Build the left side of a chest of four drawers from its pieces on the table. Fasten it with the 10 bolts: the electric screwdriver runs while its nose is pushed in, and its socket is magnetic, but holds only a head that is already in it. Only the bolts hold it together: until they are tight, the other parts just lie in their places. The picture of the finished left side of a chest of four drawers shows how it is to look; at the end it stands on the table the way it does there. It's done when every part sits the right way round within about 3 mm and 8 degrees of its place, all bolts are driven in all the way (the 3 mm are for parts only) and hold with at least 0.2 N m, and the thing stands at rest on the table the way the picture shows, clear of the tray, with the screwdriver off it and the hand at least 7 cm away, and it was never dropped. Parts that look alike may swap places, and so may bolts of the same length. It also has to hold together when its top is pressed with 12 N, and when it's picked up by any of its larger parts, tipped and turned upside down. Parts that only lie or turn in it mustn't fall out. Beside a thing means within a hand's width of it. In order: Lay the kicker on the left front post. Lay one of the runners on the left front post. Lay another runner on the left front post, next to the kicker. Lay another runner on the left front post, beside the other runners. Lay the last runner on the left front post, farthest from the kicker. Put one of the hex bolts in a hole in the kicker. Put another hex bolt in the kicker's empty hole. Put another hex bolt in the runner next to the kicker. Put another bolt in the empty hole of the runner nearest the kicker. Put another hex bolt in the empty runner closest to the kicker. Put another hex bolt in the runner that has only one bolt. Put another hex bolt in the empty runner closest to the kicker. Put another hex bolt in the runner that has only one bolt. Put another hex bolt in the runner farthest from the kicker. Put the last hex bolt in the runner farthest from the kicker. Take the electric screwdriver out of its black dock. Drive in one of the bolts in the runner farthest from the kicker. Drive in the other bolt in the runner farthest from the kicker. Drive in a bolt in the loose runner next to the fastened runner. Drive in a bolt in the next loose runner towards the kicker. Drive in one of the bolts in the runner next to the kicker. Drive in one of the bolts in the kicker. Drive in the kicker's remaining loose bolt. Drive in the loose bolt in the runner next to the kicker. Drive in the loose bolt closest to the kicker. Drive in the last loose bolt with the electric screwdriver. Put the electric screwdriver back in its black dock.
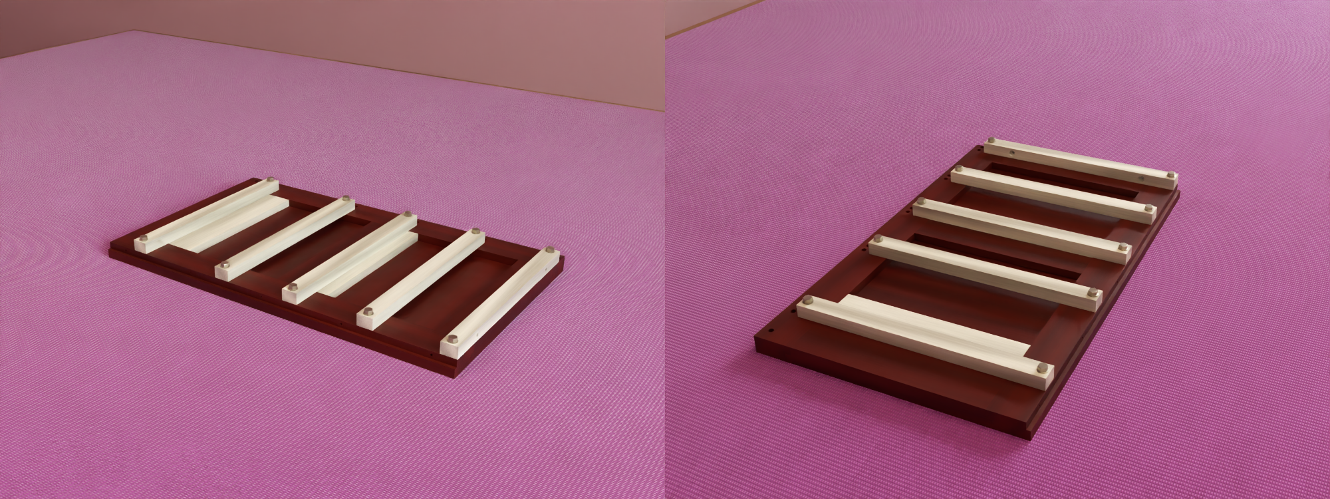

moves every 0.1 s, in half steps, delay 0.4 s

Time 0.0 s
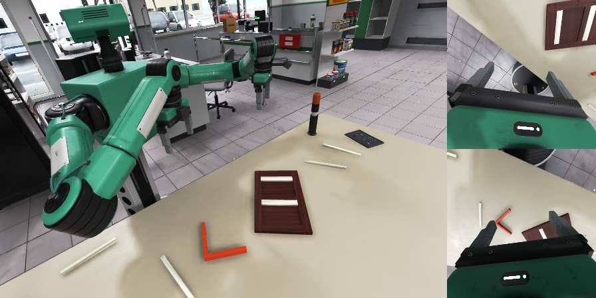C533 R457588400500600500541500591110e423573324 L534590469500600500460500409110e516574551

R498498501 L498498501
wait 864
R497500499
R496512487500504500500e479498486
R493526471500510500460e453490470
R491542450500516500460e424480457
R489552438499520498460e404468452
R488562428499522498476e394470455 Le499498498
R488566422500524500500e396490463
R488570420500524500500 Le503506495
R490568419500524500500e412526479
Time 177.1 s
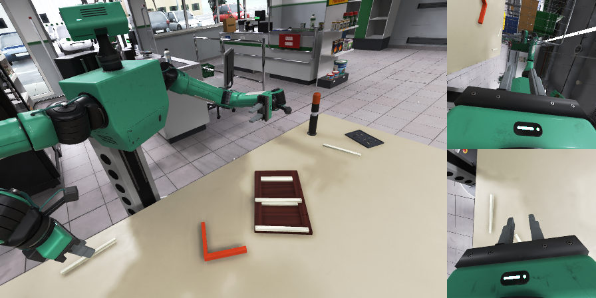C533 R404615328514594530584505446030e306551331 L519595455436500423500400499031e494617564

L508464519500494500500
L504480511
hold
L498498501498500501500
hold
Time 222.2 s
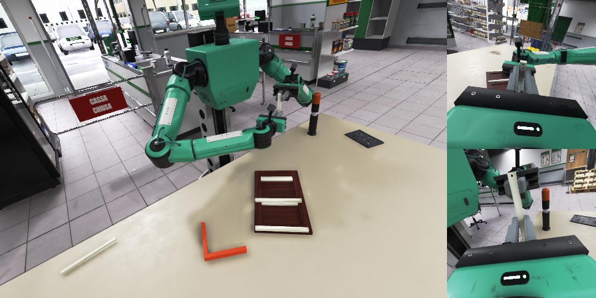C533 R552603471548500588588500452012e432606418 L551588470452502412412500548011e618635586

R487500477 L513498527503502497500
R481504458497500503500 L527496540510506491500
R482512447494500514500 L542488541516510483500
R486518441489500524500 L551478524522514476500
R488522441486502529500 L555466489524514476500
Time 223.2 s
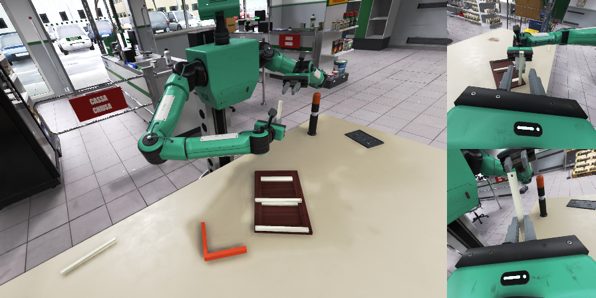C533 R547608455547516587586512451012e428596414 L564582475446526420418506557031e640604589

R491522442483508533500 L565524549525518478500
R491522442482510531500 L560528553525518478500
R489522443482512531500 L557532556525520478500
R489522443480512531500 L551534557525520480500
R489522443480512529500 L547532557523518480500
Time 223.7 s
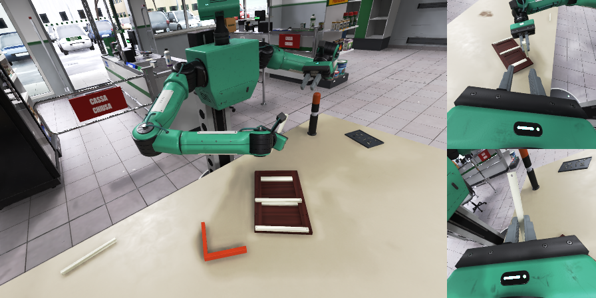C533 R544614440543539581578529444012e428586412 L581581475443552436429509570031e644595587

R491522442482514529500e519466492 L541530552521516481500
R489522445482516529500 L532524542519514486500e502486508
R489522443479516527500 L521516529514510490500
R489522443479516525500 L509508514
R487524443480518525500 L502502506
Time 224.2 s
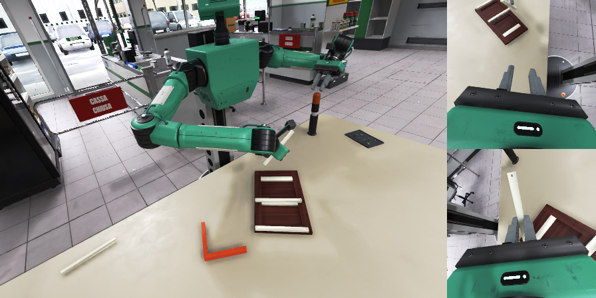C533 R541620424536563568561539431012e431577410 L597589489446574460445504583031e645588593

R489522443480518525500
R491522442479518525500 L498498501
R492524442478520524500
R491526444477520522500
R489526445475520522500
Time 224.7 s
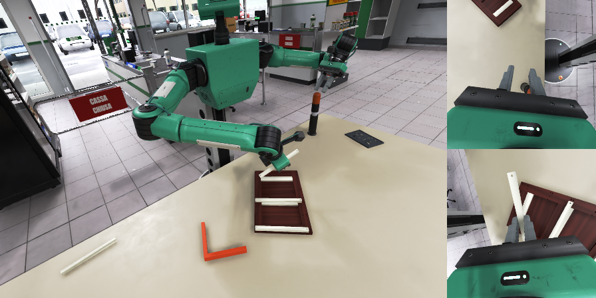C533 R538627407526583549537538415012e436568408 L602593496450582472451500587031e645586595

R490528447475520520500
R490530447474522518500
R490534447476522518500
R492538452476522516500
R493546463475520514500
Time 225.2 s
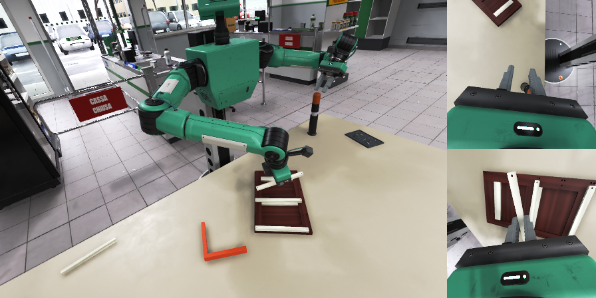C533 R536634391513595527513525404012e443564407 L602593496450582472451500587031e645586595

R494552481480516510500
R496552495487510506500
R498544501
R499528503
R499512503500500500500
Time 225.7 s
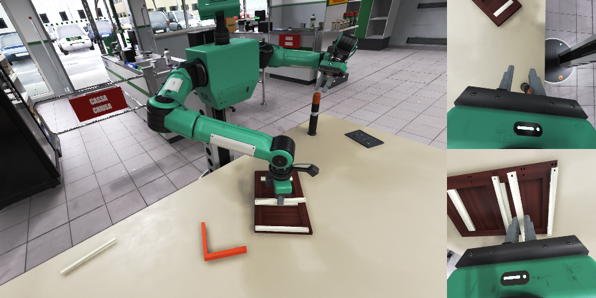C533 R534646379501600504491504400012e449565407 L602593496450582471451500587031e645586595

hold
R498498501
hold
hold
hold
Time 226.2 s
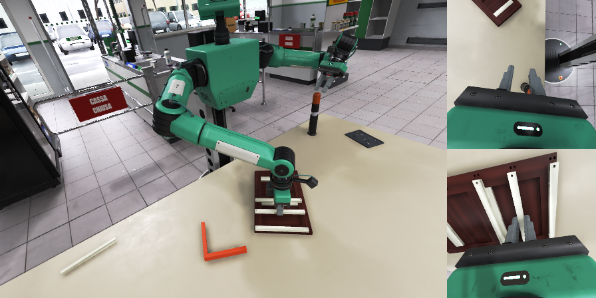C533 R534654378499600501488501401012e451568407 L602593496450582471451500587031e645586595

R499498503
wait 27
R497500499
R497502497
R497504499
hold
R498502501
R498502501
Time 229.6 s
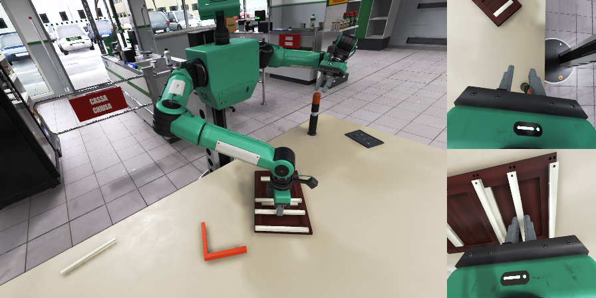C533 R533654378499600501488501401012e451568407 L602593496450582471451500587031e645586595

R499502503
R499502503
R498502501
R498504501
R498504501
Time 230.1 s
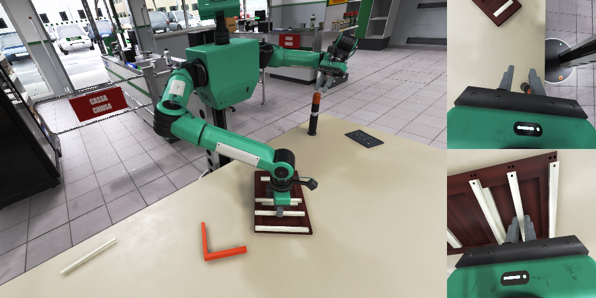C533 R533656378499600501488501401012e451569407 L602593496450582471451500587031e645586595

R498504501
hold
R498498501
hold
hold
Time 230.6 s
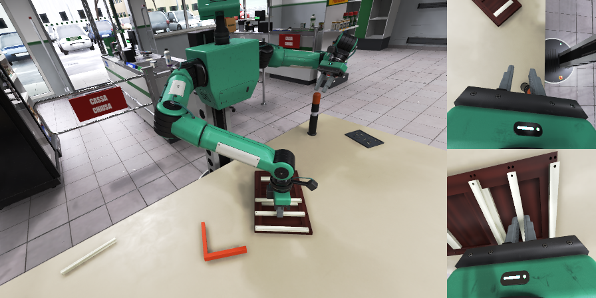C533 R533656378499600501488501401012e451569407 L602593496450582471451500587031e645586595

hold
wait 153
R499498503500500500514
hold
hold
hold
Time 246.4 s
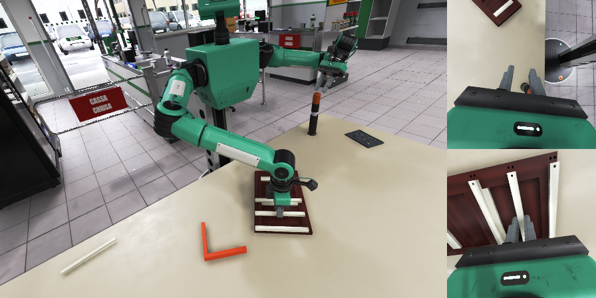C533 R533656378499600501488501401012e451569407 L602593496450582471451500587031e645586595

R498492501
R498476501
R499456503
R501442502
R501436502
R500436500
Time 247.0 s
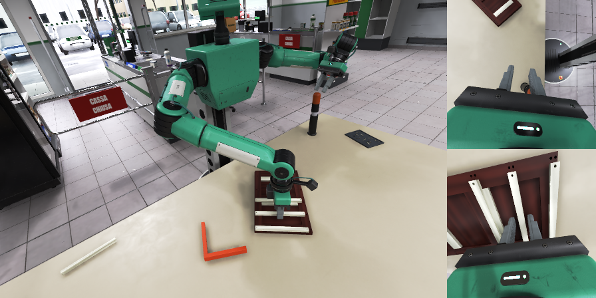C533 R533656378499600501488501401026e451569407 L602593496450582471451500587031e645586595

R498446501
R496456501
R496470501
R498484501
hold
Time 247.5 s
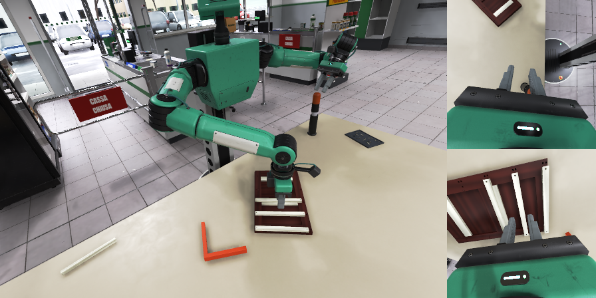C533 R534641378500600501488501401026e448563407 L602593496450582471451500587031e645586595

hold
hold
hold
hold
B500492500
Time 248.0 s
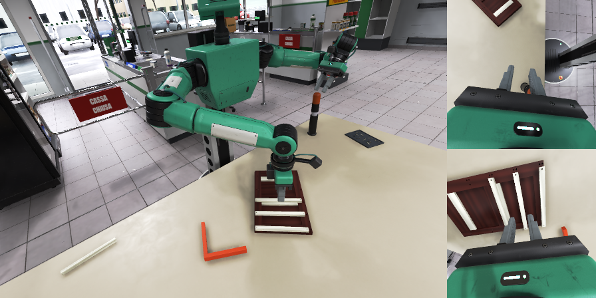C533 R534635378499600501488501401026e447560407 L602593496450582471451500587031e645586595

B499478500
B499463500
B499451500
B498445500
B498448500
B499456500
B499467500
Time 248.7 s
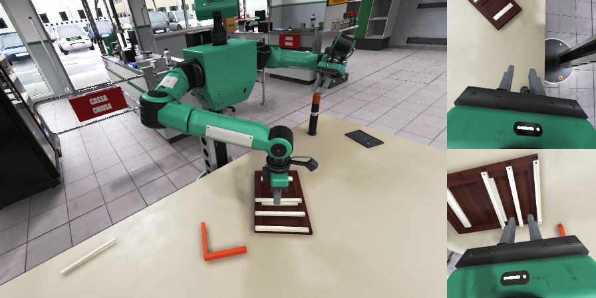C533 R527635374499600500488500401026e440560403 L596593491449581471451500587031e638586590

B499483499
hold
hold
hold
hold
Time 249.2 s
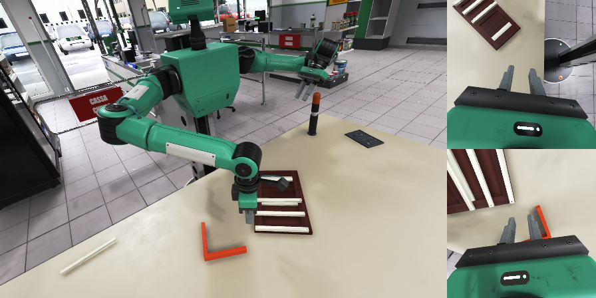C533 R505635359500600501488501401026e420560388 L574593476450582472451500587031e617586576

hold
hold
hold
hold
hold
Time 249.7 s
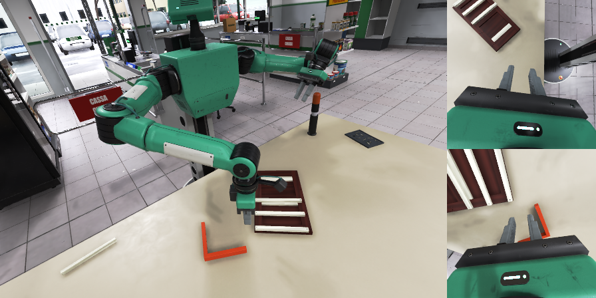C533 R505635358499600501488501401026e419560388 L573593476450582472451500587031e617586575

hold
hold
hold
hold
hold
hold
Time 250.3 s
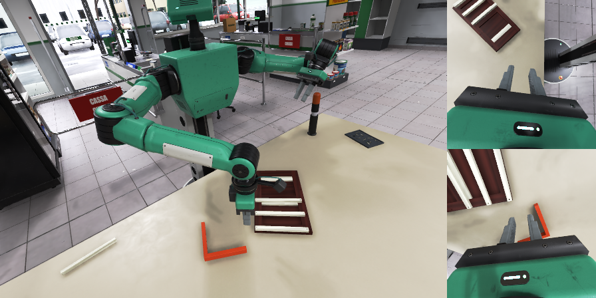C533 R505635358499600501488501401026e419560388 L573593476450582472451500587031e616586575

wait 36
R491498499500498500500
R472500492500492500500
R450500482500486500530
R429502474500480500500
R412504466500476500500
R400504462500474500500
R395504459500472500500
R395504459500472500500
R397504458500472500500e440500514
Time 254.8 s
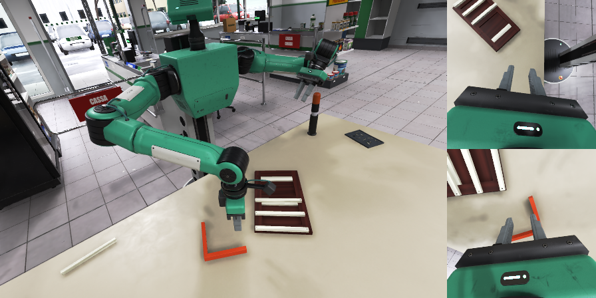C533 R493636354499600501500501400055e407561389 L573593476450582472451500587031e616586575

R398504460500472500500
R400504462500472500500
R398508460500472500500
R400506460500470500500
R400506460500470500500
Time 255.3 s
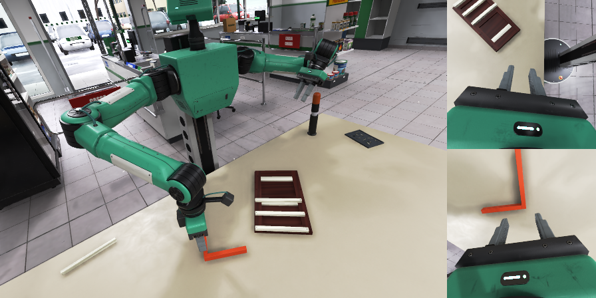C533 R468637344499600500523501403056e391561392 L573593476450582472451500587031e616586575

R400504462500472500500
R396504463500472500500
R398504462500472500500
R398504462500472500500e482500510
R400504460499470503500 Le500506494
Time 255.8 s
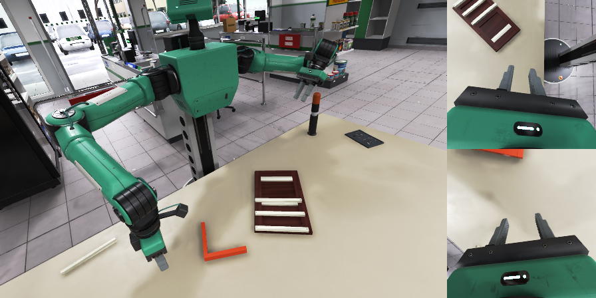C533 R438639332500600500551501414056e374564398 L573593476450582472451500587031e616585575

R402506461498470501500e493504504
R401508464500472500500 Le502508493
R401506464498472501500e504504499
R404512467498474501500 Le500508494
R422512470498476501500e520510490
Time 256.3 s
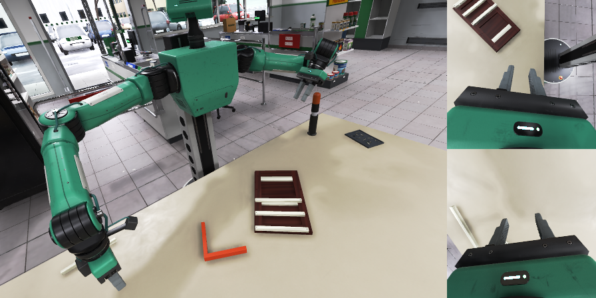C533 R410641321499600500572501431056e368565402 L573593476450582472451500587031e616586575

R439524477501480502500 Le502510493
R471530488498486501500e523512487
R491536499498492501500
R501514502
hold
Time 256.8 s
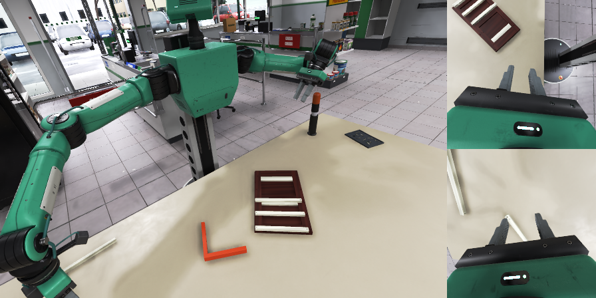C533 R386645312500600500587500450056e370569401 L573593476450582472451500587031e616585576

hold
R501496502
hold
hold
hold
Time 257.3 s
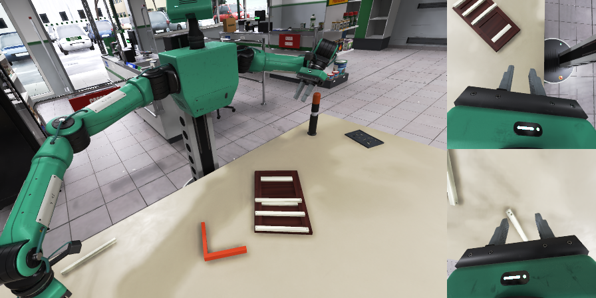C533 R383651311500600500589500454056e371570400 L573593476450582472451500587031e616585576

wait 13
R495500504500494500477
R483504505500482500500
R473510508500474500500
R471514509500470500500
R477518507500474500500
R489522504500482500500
